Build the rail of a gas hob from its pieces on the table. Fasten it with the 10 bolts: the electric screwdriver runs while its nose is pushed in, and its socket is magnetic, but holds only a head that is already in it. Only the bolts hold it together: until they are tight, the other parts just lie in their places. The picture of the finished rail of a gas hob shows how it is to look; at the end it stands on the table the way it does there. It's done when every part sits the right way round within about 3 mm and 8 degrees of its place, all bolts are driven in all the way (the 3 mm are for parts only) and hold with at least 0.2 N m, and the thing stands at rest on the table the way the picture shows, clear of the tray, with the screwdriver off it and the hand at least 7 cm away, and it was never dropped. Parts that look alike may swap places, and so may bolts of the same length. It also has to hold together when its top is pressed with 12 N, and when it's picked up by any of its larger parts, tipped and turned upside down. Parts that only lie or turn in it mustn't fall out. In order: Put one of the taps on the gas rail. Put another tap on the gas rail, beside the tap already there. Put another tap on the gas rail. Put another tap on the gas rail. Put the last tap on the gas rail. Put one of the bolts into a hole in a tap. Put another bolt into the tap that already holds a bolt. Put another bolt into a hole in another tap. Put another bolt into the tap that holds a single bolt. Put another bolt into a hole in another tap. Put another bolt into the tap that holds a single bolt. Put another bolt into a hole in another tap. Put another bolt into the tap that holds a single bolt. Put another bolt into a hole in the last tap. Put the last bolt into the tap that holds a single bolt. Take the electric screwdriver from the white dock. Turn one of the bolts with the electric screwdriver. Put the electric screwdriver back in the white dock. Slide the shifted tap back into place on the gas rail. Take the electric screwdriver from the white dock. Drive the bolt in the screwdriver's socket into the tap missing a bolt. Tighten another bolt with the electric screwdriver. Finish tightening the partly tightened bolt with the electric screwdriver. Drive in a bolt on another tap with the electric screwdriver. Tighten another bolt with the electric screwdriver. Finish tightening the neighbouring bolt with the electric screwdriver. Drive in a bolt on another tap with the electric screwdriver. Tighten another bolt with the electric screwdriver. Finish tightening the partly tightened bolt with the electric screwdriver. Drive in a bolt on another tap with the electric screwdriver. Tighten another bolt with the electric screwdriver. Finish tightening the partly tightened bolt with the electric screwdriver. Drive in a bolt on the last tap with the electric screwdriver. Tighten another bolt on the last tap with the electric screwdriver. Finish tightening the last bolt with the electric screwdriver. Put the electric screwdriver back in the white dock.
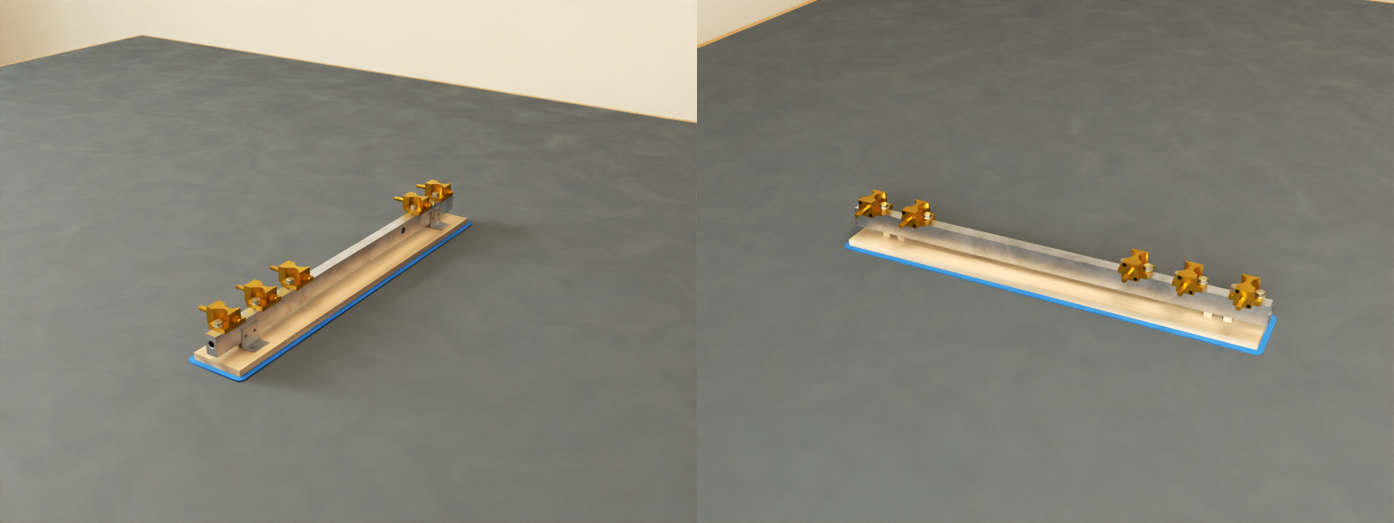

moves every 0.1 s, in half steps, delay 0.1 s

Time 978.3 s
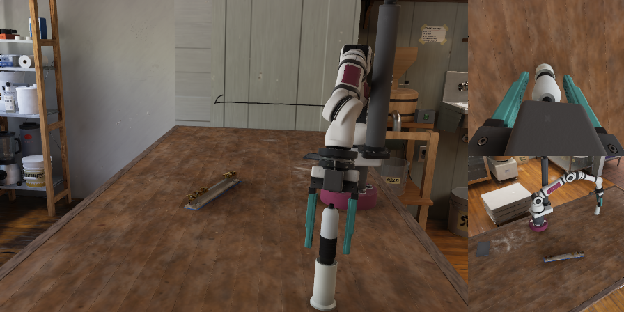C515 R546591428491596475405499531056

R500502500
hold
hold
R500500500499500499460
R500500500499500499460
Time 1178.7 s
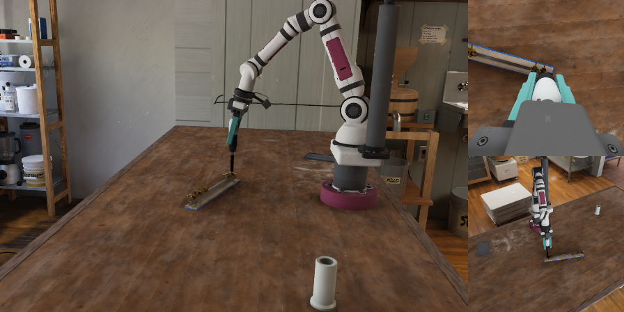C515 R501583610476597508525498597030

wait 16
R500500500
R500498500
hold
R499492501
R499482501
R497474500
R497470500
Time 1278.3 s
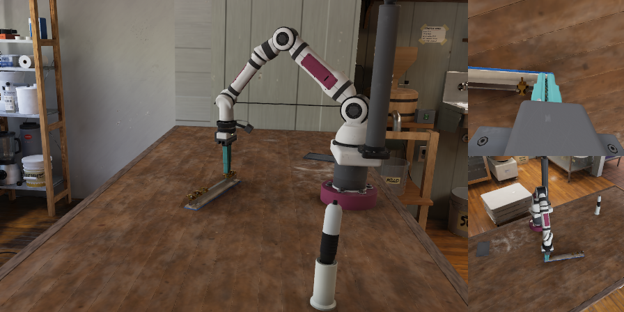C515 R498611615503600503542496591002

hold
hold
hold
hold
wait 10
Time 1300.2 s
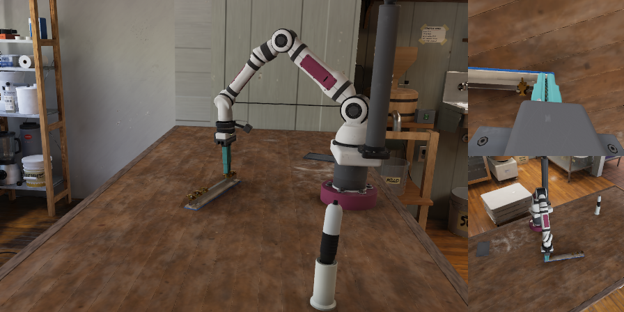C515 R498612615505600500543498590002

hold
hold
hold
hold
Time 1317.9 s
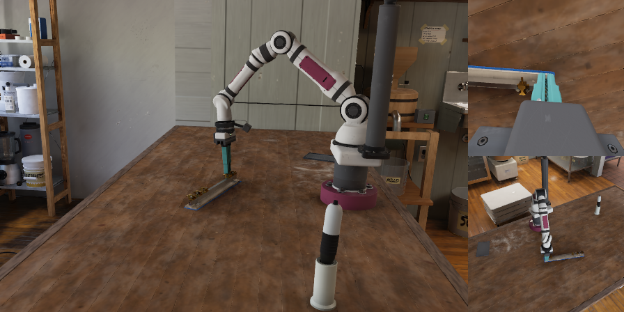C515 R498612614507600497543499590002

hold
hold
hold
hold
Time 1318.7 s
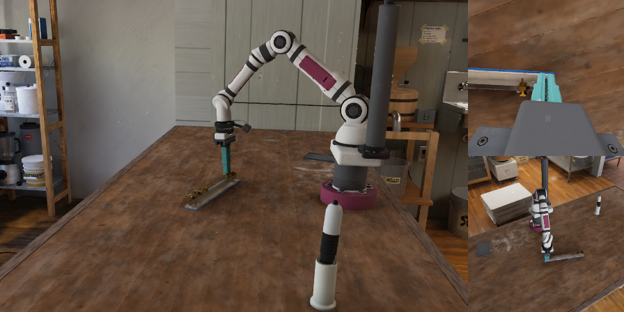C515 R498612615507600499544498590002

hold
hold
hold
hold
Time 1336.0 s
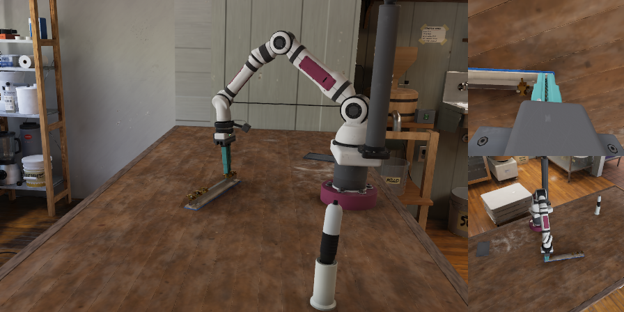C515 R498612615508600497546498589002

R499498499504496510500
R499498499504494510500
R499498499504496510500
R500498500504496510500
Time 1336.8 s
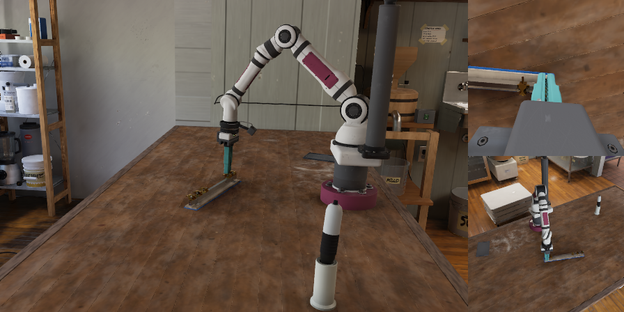C515 R498611614497600503541498591002

hold
hold
hold
hold
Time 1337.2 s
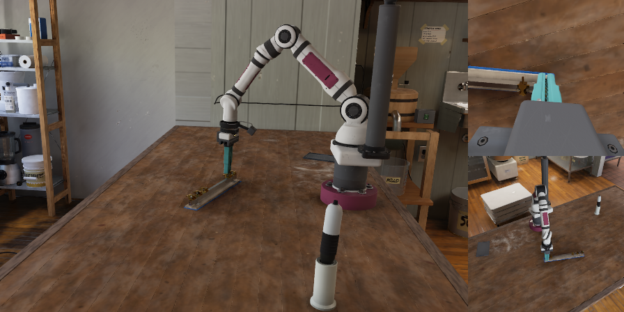C515 R498612614497600503541498591002

hold
hold
hold
hold
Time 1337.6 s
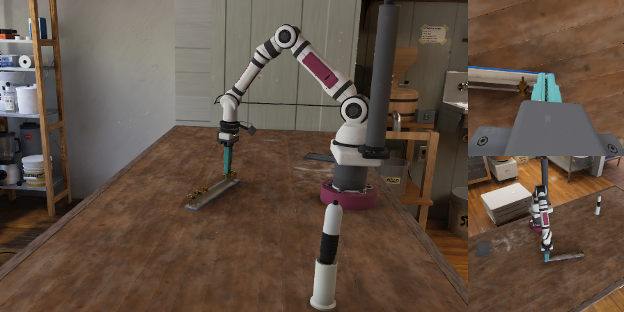C515 R498612614497600503541498591002

hold
hold
hold
hold
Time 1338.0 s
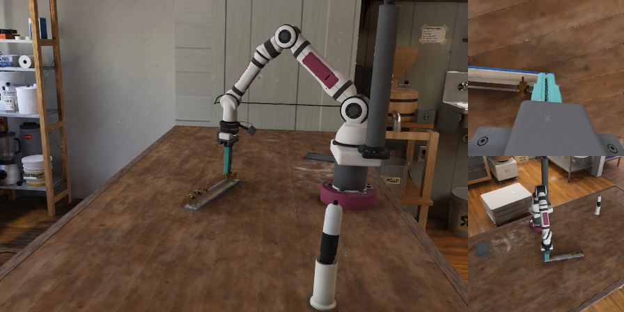C515 R498612614497600503541498591002

hold
hold
hold
hold
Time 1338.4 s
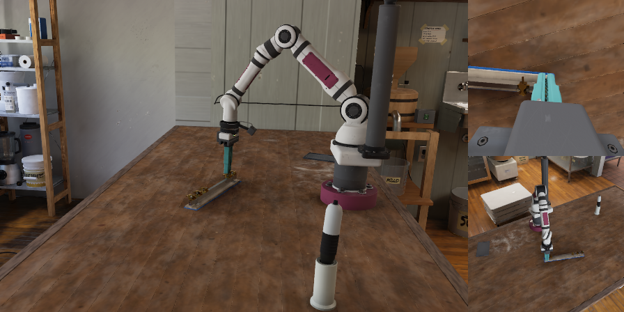C515 R498612614497600503541498591002

hold
hold
hold
hold
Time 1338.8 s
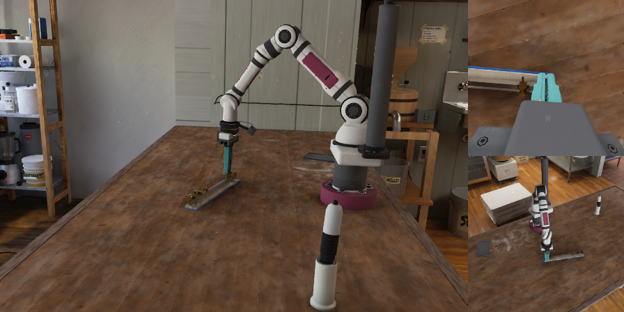C515 R498612614497600503541498591002

hold
hold
hold
hold
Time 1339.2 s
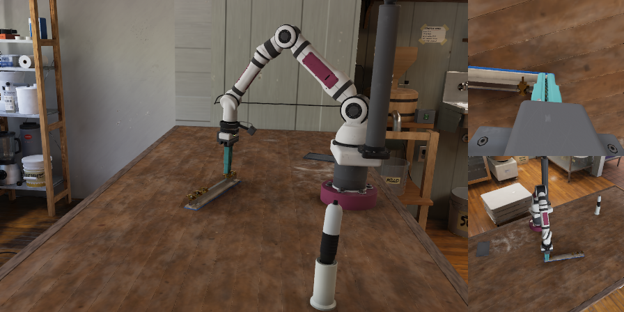C515 R498612614497600503541498591002

hold
hold
hold
hold
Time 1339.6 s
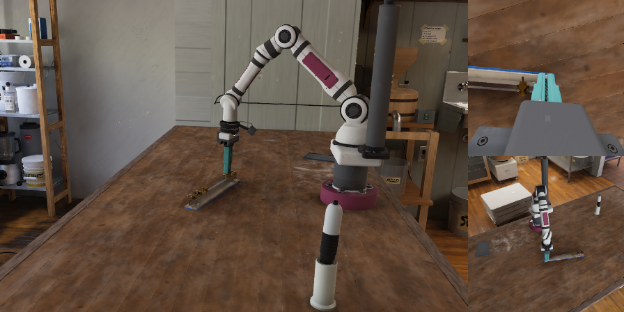C515 R498612614497600503541498591002

hold
hold
hold
hold
hold
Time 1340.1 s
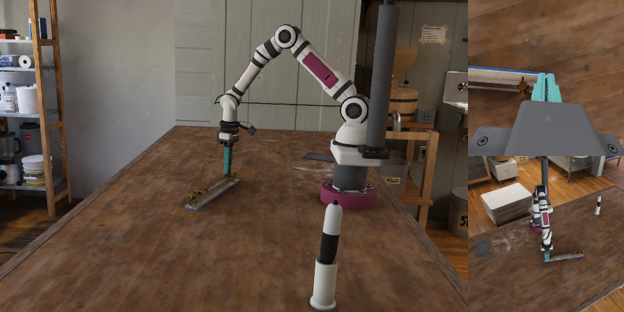C515 R498612614497600503541498591002

hold
hold
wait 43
R500500500500500500514
R500500500500500500506
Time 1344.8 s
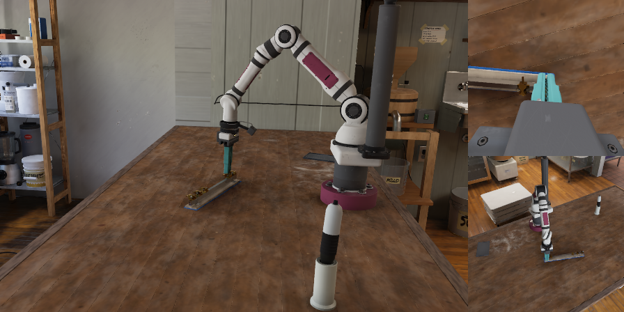C515 R498612614497600503541498591002

hold
hold
hold
hold
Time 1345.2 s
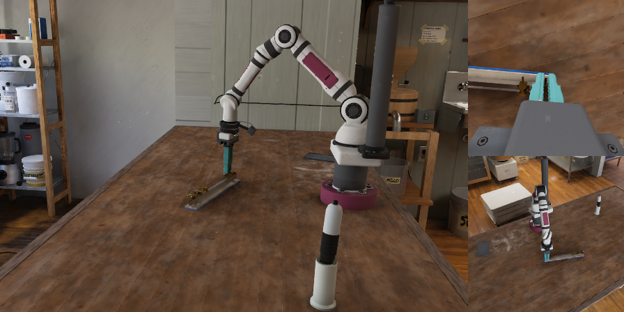C515 R498612614497600503541498591006

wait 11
R500500500500500500507
hold
R500500500500500500510
R500496500
R500488500
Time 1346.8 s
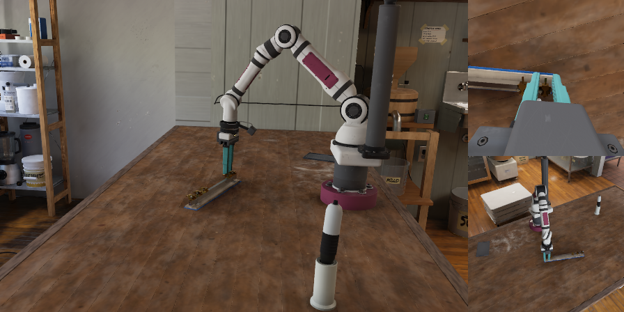C515 R498612614497600503541498591021

R500480500
R499474501
R499480501
hold
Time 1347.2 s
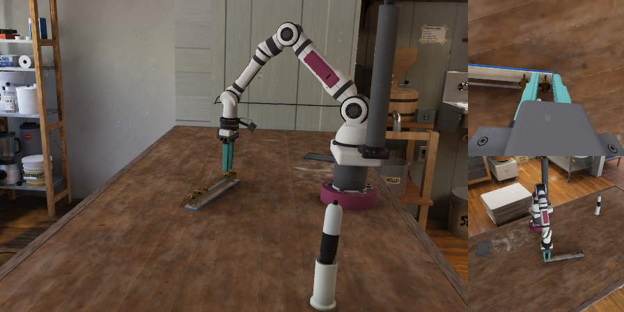C515 R498607614497600503541498591021

R500498500
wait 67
R500500500500500500534
R503490489
R508478474500498500500
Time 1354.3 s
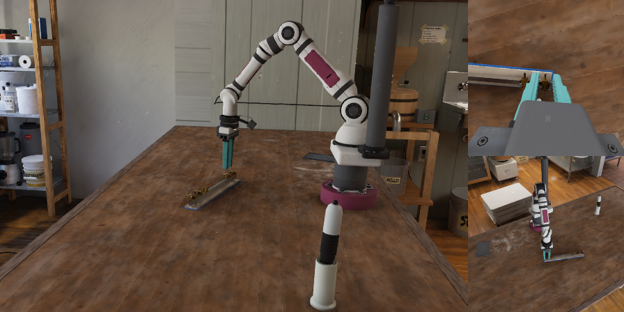C515 R498607614497600503541498591021

R516466449500490503500
R523460425501482504500
R529460408500476503500
R529464399500472503500
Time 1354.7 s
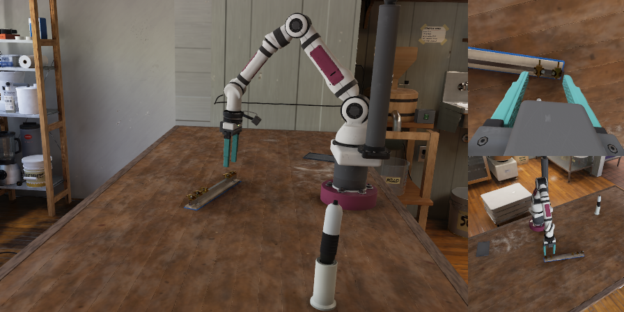C515 R501600605495600504535498594055

R530468395500470503500
R531472391499470504500
R531474391499470504500
R530476392499468504500
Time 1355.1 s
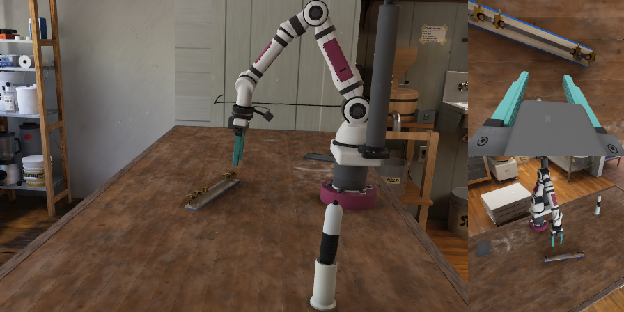C515 R507593583491599505515497599055

R531476394497468503500
R531476396497468503500
R533476395496466504500
R533476392496466504500
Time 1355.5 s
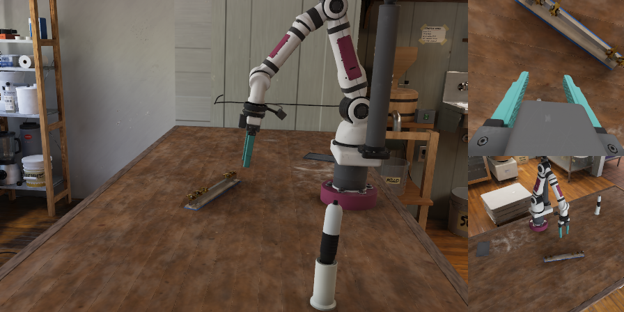C515 R513588561486599503493496600055

R534476394496468504500
R534476394494468503500
R533476392494466503500
R534478391494466503500
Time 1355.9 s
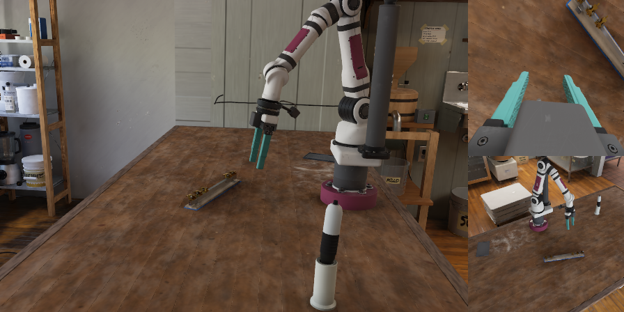C515 R520583539482598499470496595055

R534480391494466503500
R533482392494466503500
R531482391494468503500
R530480389493468504500
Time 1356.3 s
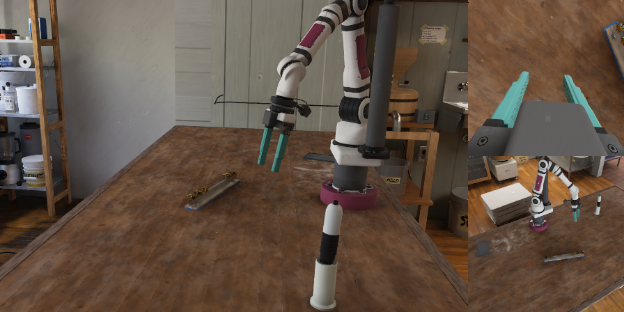C515 R526578517480598493448496586055

R533480389493466504500
R537480391493466501500
R537480391493468501500
R537480391493468501500
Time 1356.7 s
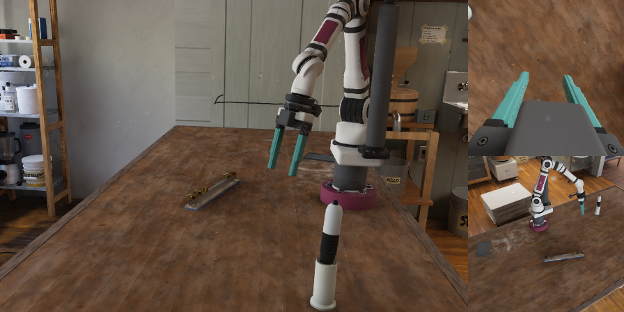C515 R533574494479597485430496572055

R536480389493468504500
R536480389493468504500
R536482389493470501500
R534482388493470501500
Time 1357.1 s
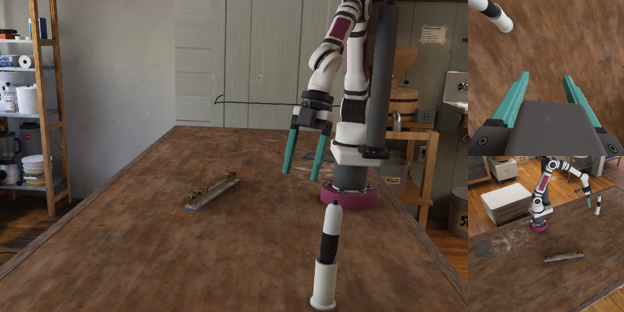C515 R540570472480596478416495555055

R533484392493472501500
R530486398493476501500
R524488412493480501500
R519490429494486500500
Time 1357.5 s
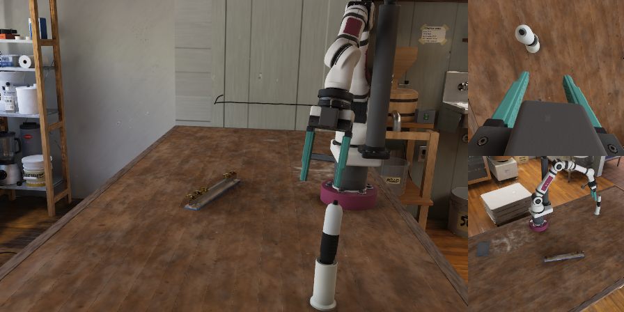C515 R546567450484595472408496538055

R514494446494492500500
R511500460497496500500
R507502476
hold
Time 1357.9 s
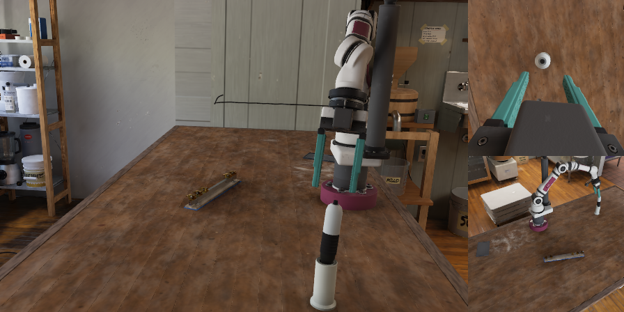C515 R550565438486594470405496532055

R500500497
hold
hold
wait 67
R499506499
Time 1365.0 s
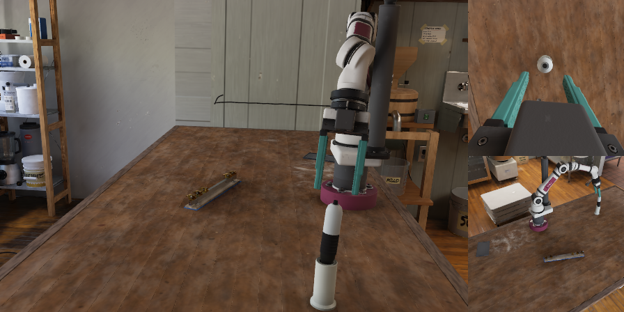C515 R550566437486594469405496531055

R497522494
R496534490
R497538489
R497540486
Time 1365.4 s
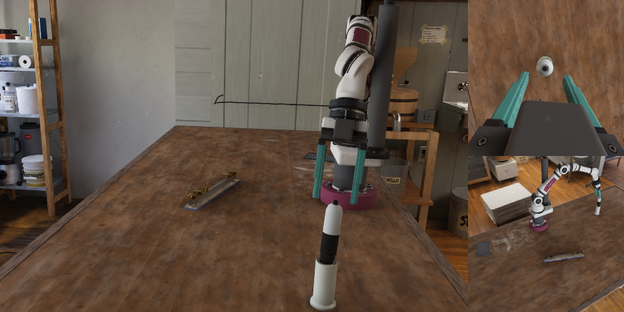C515 R549570435486594469405496531055

R496548484
R494552483
R493550482500500500500
R494546483
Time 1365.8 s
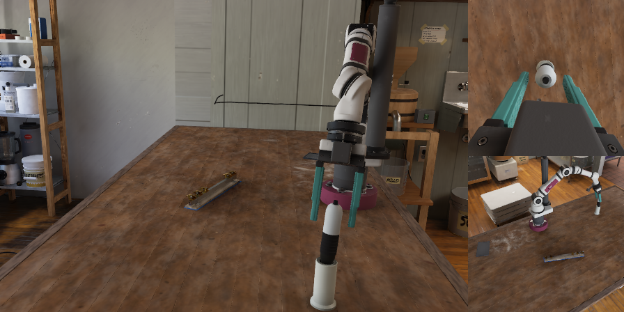C515 R548581432486594470405496531055

R494540489
R497532492
R496526493
R499520493
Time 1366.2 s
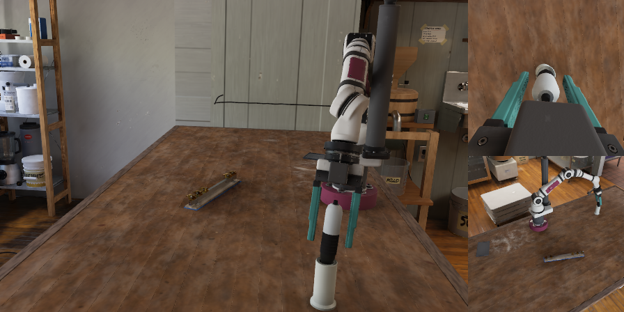C515 R547589429486594470405496531055

R497512494
R499506496
hold
hold
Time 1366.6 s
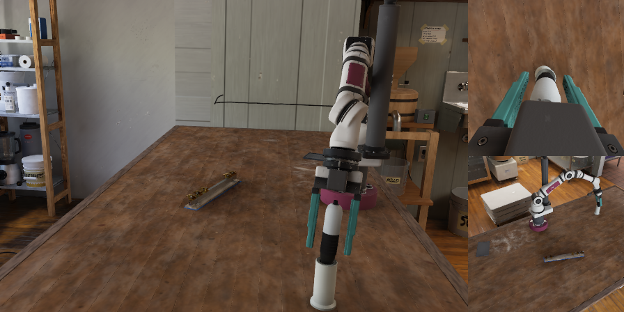C515 R547591428486594470405496531055

hold
R500500500500500500460
R500500500500500500460
R500500500500500500460
R500500500500500500460
R500500500500500500463
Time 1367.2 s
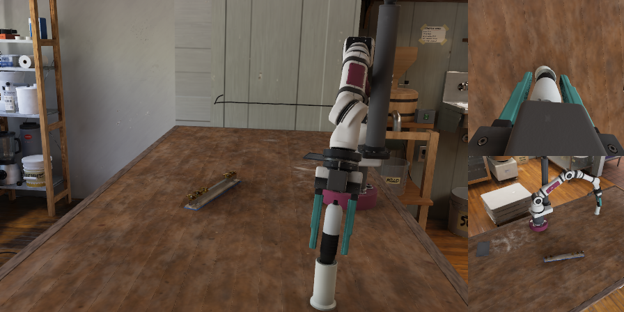C515 R547591428486594469405496531037

hold
hold
hold
hold
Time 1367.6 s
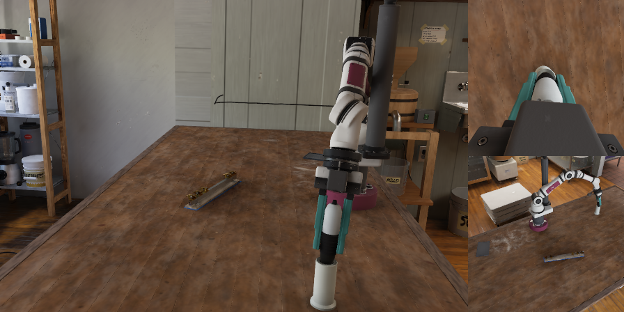C515 R547591428486594470405496531030

hold
hold
hold
hold
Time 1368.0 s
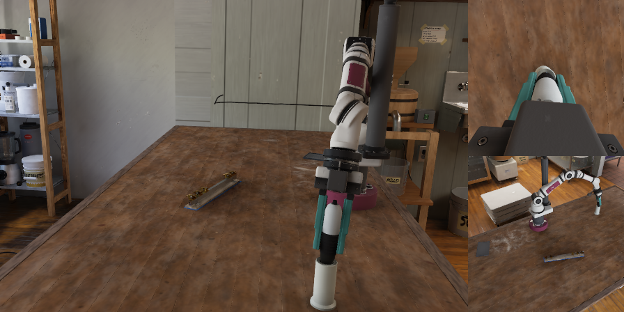C515 R547591428486594470405496531030

hold
hold
hold
hold
